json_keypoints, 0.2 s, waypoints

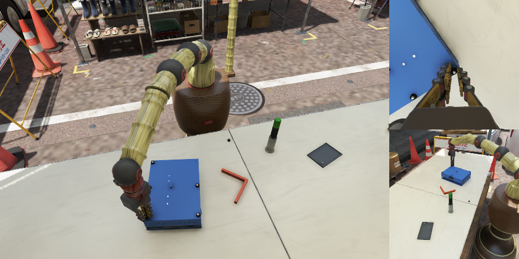R 770 -404 110, 1 0 -100, 73 -69 0, 14. Base. Camera 1221 -277 961, -70 13 -70, 22 98 -4
{"arm": {"points": [769.7, -403.5, 229.5, 758.1, -392.0, 109.5, 782.6, -415.2, 109.6]}, "base": [0.0, 0.0, 0.000]}

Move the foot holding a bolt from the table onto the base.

{"arm": {"points": [771.4, -402.7, 229.6, 759.8, -392.5, 109.5, 783.3, -414.6, 109.7]}}
